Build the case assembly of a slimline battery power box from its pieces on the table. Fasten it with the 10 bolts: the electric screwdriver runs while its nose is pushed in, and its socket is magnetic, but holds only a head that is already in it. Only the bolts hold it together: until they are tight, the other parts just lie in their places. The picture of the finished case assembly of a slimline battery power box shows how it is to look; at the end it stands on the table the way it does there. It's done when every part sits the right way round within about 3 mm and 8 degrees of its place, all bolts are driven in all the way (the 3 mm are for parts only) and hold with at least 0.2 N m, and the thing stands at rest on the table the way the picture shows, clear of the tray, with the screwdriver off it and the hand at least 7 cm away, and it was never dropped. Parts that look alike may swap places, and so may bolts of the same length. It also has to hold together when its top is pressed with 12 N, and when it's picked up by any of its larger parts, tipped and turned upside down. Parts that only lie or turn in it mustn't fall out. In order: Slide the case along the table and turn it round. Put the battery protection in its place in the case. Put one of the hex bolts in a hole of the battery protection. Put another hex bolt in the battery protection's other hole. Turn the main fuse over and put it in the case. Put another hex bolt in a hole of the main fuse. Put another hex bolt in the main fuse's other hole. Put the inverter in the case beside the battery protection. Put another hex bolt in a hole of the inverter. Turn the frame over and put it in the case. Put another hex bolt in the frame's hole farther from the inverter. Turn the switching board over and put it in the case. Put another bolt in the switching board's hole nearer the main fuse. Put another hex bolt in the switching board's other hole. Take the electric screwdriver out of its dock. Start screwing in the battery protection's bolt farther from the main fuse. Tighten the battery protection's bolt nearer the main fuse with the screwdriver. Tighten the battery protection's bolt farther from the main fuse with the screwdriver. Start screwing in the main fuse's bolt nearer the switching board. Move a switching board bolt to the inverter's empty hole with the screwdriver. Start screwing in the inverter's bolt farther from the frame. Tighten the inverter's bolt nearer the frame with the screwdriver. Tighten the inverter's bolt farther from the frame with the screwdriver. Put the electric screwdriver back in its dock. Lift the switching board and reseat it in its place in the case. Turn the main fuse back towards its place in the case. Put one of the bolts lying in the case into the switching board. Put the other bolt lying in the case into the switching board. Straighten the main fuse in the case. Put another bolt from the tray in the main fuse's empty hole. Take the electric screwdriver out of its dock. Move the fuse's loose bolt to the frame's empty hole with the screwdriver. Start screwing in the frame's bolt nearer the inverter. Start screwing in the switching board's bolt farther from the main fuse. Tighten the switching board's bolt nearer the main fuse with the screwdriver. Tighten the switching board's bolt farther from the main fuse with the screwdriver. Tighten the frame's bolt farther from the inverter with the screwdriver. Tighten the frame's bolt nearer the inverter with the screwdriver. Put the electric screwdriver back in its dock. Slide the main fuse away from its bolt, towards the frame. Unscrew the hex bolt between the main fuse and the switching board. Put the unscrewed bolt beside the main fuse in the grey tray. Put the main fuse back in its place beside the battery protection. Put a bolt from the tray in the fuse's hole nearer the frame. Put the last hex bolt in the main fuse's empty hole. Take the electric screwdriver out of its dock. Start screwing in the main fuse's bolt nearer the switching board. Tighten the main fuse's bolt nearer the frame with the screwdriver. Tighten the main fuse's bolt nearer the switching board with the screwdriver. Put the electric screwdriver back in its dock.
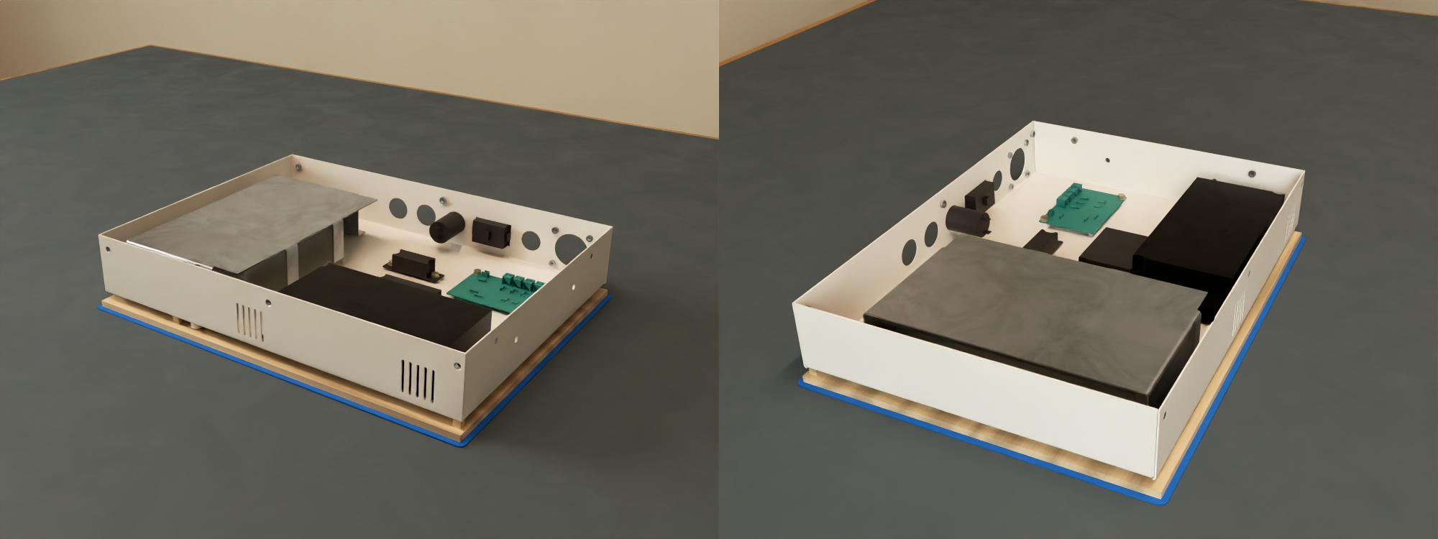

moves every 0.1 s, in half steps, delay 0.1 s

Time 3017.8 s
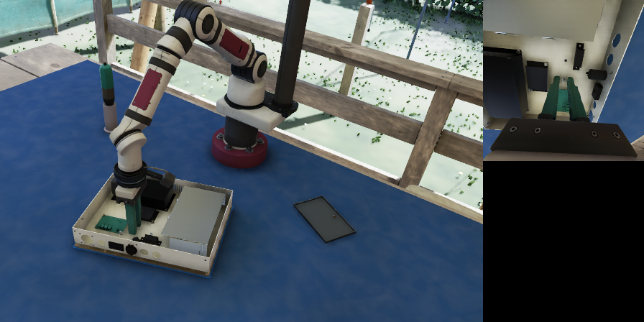C536 R457690437501600500481500402011

R500500500500500500497
hold
R500500500500500500497
hold
R500500500
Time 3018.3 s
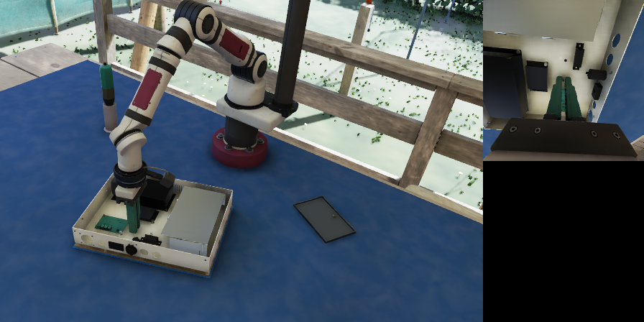C536 R457690437501600500481500402005

hold
hold
hold
hold
hold
